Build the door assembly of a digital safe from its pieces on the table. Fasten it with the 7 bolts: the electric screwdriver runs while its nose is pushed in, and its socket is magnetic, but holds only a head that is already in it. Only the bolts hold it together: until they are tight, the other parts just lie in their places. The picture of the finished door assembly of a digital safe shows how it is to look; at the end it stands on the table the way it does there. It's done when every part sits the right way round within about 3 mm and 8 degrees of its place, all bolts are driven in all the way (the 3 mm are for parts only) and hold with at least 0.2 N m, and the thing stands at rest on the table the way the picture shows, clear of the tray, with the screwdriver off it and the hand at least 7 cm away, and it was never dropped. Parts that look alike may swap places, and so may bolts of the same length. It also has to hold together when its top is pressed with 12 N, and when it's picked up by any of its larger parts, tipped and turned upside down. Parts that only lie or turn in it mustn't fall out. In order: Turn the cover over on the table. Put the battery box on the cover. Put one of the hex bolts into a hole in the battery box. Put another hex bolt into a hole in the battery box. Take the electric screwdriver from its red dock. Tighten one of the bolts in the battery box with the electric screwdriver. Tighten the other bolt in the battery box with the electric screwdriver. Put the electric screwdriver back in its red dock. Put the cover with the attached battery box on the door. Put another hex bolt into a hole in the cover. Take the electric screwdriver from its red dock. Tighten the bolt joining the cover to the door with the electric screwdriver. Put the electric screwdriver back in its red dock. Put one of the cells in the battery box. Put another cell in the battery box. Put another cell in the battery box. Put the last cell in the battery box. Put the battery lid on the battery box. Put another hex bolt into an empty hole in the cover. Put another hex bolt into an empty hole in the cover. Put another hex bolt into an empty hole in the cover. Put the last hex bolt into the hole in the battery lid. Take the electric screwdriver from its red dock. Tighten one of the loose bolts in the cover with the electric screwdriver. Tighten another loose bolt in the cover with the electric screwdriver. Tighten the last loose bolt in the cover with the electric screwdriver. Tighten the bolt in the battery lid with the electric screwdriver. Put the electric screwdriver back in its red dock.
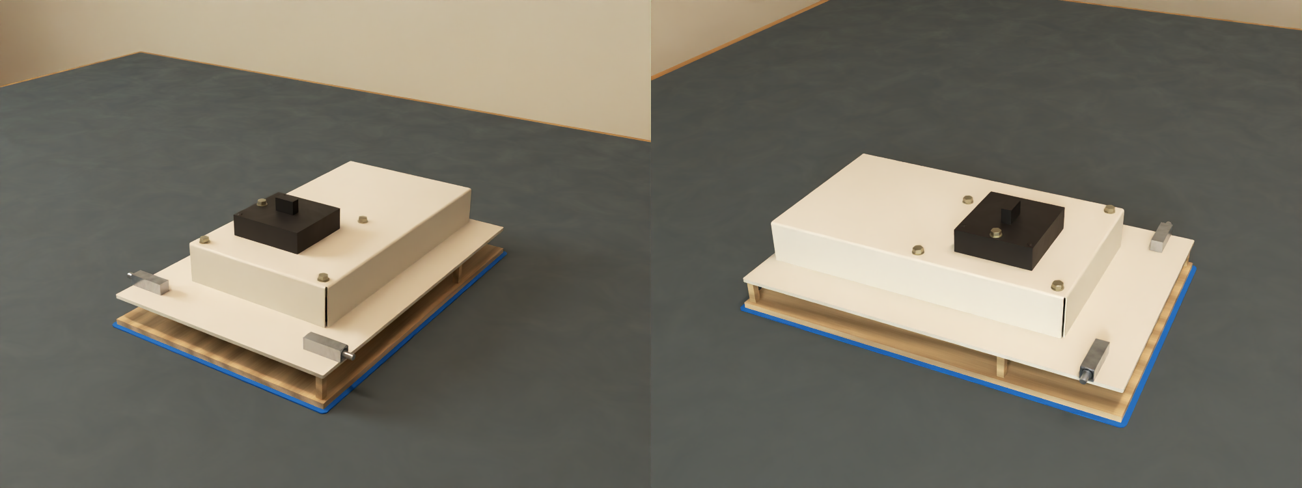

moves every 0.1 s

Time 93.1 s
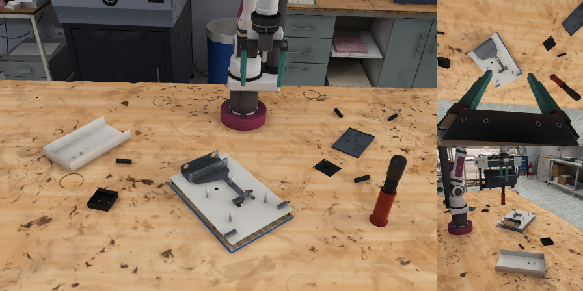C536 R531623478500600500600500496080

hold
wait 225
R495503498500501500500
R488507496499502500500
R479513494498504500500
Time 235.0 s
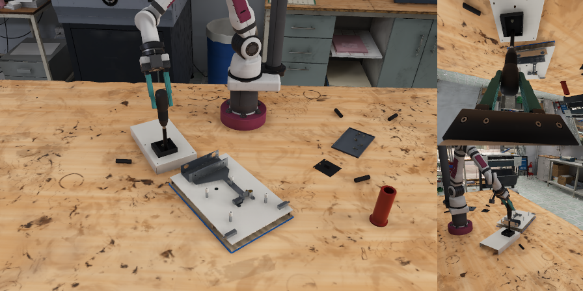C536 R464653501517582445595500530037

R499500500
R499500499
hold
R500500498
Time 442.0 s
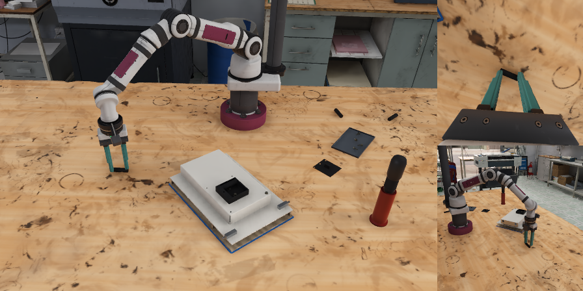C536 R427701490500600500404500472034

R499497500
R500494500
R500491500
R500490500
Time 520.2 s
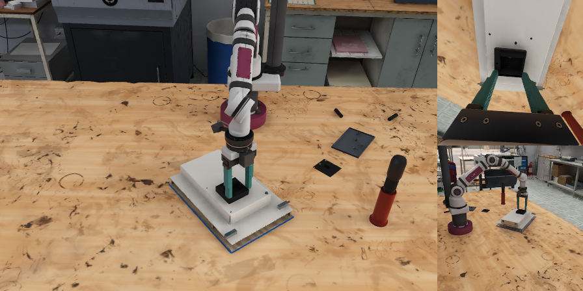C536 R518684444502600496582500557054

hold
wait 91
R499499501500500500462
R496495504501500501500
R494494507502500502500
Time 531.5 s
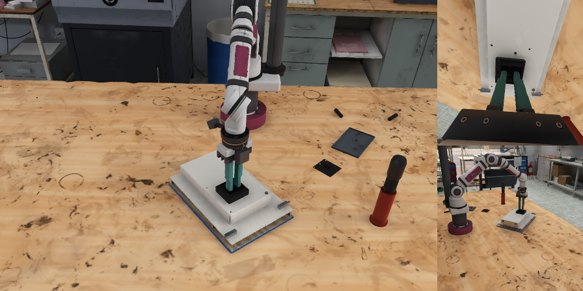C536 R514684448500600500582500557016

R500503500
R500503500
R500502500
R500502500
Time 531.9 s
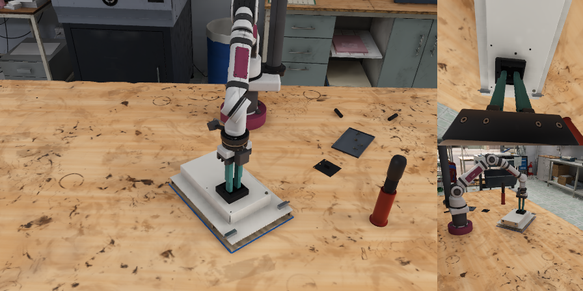C536 R514685448500600500582500557016

R500502500
R500502501
R500502501
R500502500
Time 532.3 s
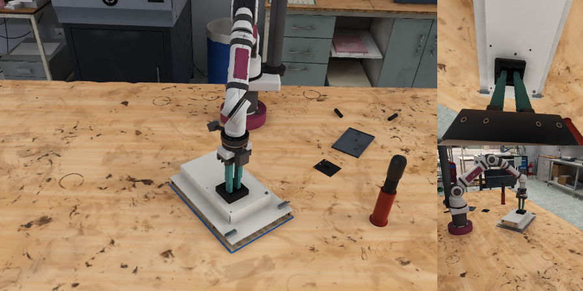C536 R514686448500600500582500557016

R500502500
R500502500
R500503500
hold
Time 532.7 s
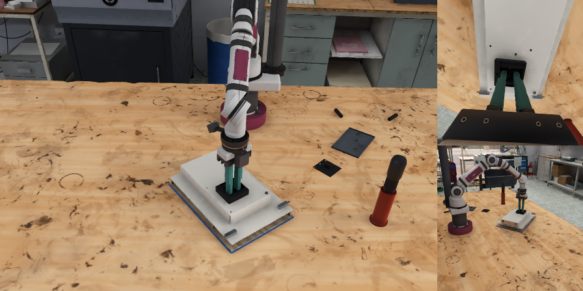C536 R514687448500600500582500557016

R500502499
R500502499500500501500
R501502500
R501501500
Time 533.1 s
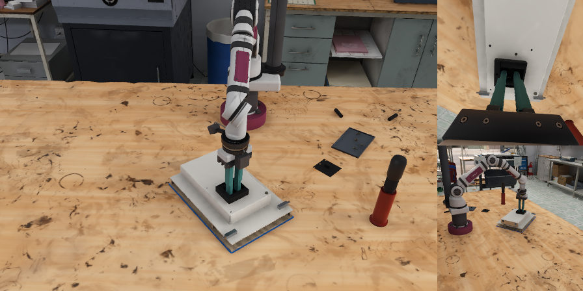C536 R515688448499600500582501557016

R501500499
R501499498
R501499498
R501498499
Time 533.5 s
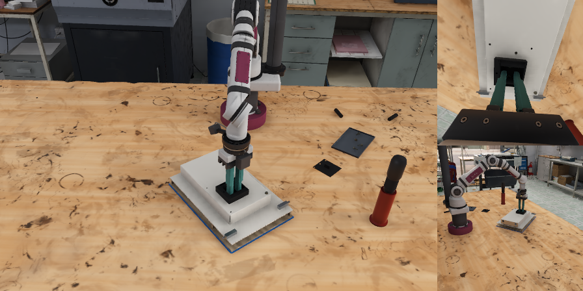C536 R515688448499600500582501557016

hold
hold
R499500501
R499499502
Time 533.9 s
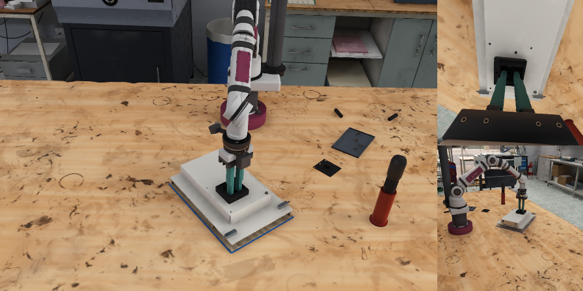C536 R515687448499600500582501557016

hold
R499498501
R499498500
R500498500
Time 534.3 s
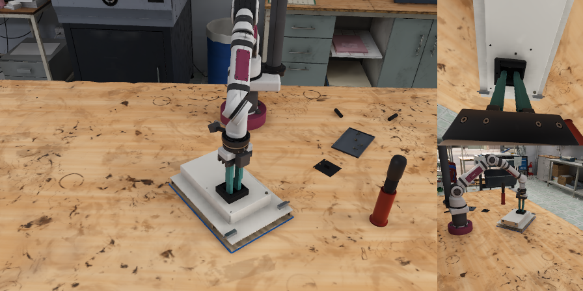C536 R515686448499600500582501557016

R500498500
R500498500
R500498500
R500498500
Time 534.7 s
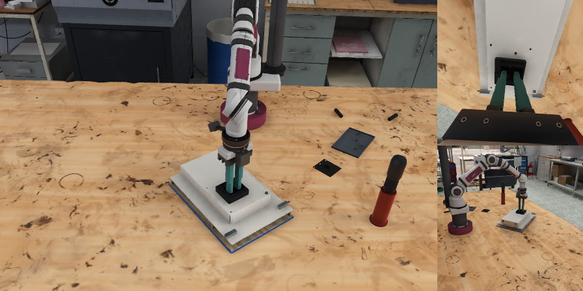C536 R515685448499600500582501557016

R500497500
R500497500
R500498500
R500498500
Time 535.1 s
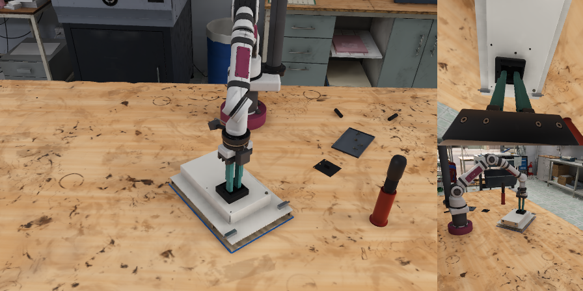C536 R515684448499600500582501557016

R500498500
R500498500
R500498500
R500498500
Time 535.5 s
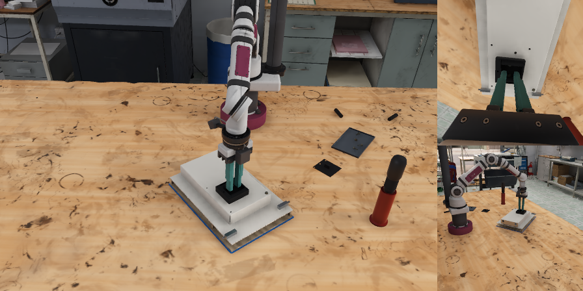C536 R515684448499600500582501557016

R500498500
hold
hold
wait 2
R500500500500500500538
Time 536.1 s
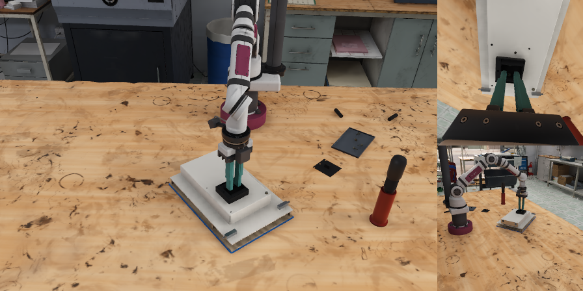C536 R515683448499600500582501557016

R498499503
R496498507
R495498510
R495498510
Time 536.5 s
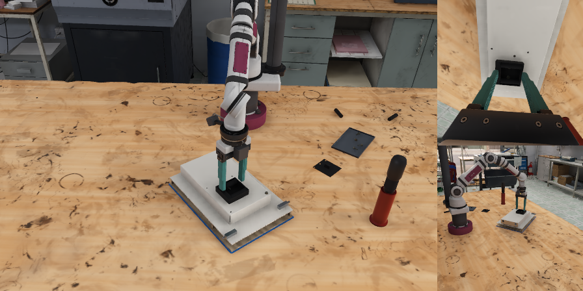C536 R513683451499600500582501557054

R496498507
hold
R500500501
hold
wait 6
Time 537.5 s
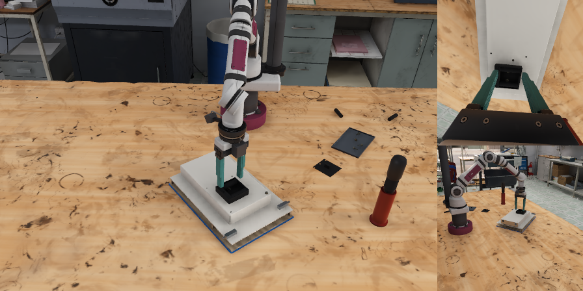C536 R512682453499600500582501557054

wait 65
R501496500
R503489501
R513489502500503500500
R527496504500507500500
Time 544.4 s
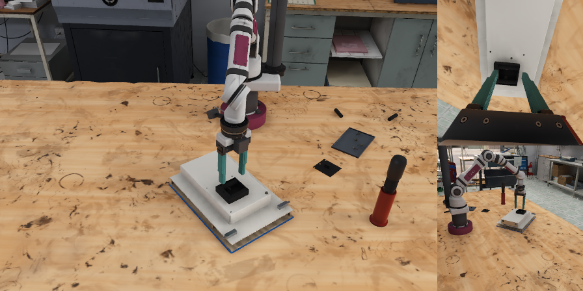C536 R514679453499600500582501557054

R539502507501509500500
R545504509500510499500
R547504512500511499500
R548504515501512499500
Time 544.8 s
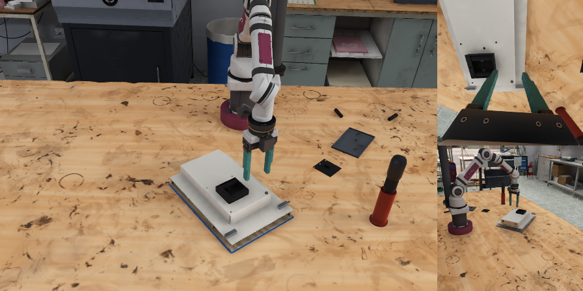C536 R530680456499600500589501545054

R548504516501512499500
R547505517500511499500
R545505519500512499500
R544505521500512499480
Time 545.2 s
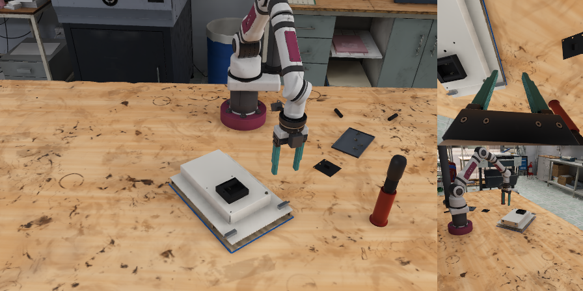C536 R553682463499600500596501527054

R543504523501512499500
R543503525501512499500
R543503528500513499500
R542505530500513499500
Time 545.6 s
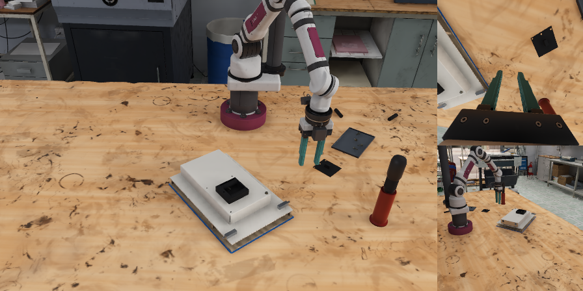C536 R569683472498600500599502511034

R539506532501513499500
R536507532501513499500
R534506534501513498500
R534506535501513498500
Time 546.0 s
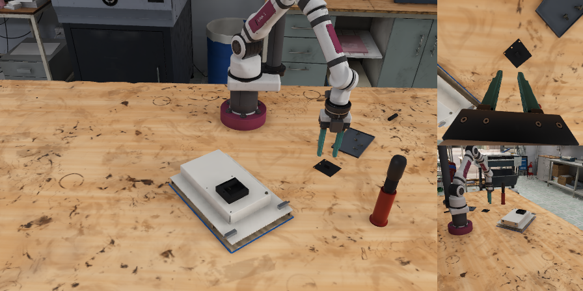C536 R586686487499600500599501490034

R533505537501513499500
R530505540501514499500
R528505542500514499500
R527505542501513499500
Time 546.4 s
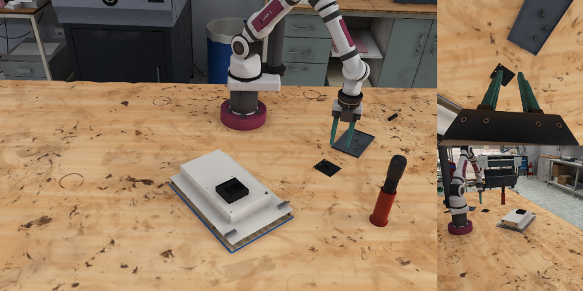C536 R598688502499600500596501472034

R526505543501513499500
R524504544501514499500
R522504546501514499500
R520504546501514499500
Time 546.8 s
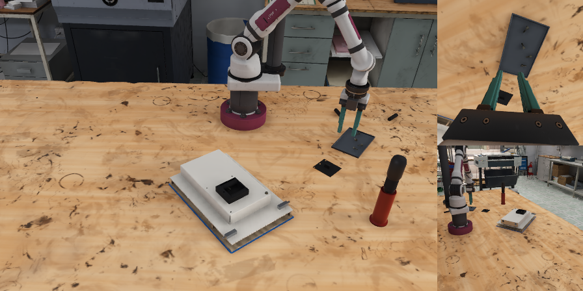C536 R610690522499600499588500452034

R516504547501514499500
R513505547502515499500
R511506548502515499500
R509506549501514500500
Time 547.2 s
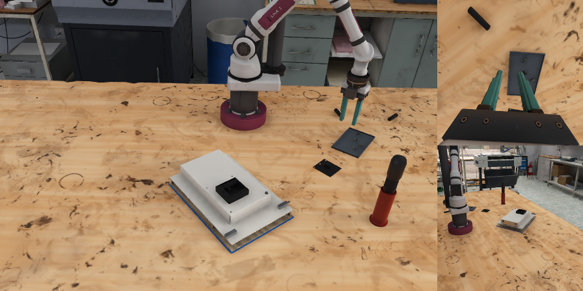C536 R615692540500600500577500436034

R507506549501514500500
R505506550501514499500
R503505546502513499500
R502505540502512499500
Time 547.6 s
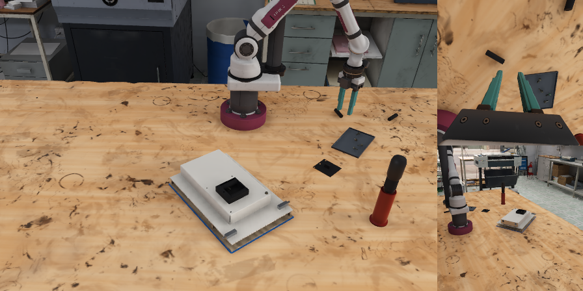C536 R618694563500600499560499420034

R501504530502509500500
R500503520501506500500
R500502511
R500501505501501500500
